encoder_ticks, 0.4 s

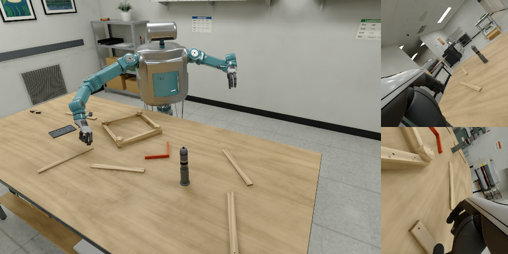R joints 52 67 -41 61 90 -44 -54, 573 -599 50, 16 -30 -94, 89 46 0, 28, tips 16 17 107, 16 78 108, 6 43 74. L joints 45 65 -15 116 64 -57 15, 571 321 262, 40 -14 -91, -85 31 -42, 96, tips 15 12 123, 21 -106 124, 4 -106 125. Torso joints 230. Base. Camera 1808 -403 761, -82 29 -49, 35 94 -2
2634,2812,1581,2741,3067,1551,1429,28,16,17,107,16,78,108,6,43,74,2555,2787,1881,3370,2778,1398,2219,96,15,12,123,21,-106,124,4,-106,125,230,0,0,2048

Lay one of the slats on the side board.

2610,2822,1583,2758,3074,1568,1435,15,17,27,105,17,68,105,6,43,70,2555,2787,1881,3370,2778,1398,2219,96,15,12,123,21,-106,124,4,-106,125,230,0,0,2048
